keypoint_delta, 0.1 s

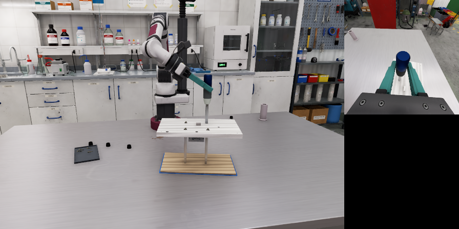R 131 155 869, 82 57 3, 4 0 -100, 30. Camera 449, 0 28 96, 100 1 0

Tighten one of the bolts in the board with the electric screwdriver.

R500503500502501470499500530
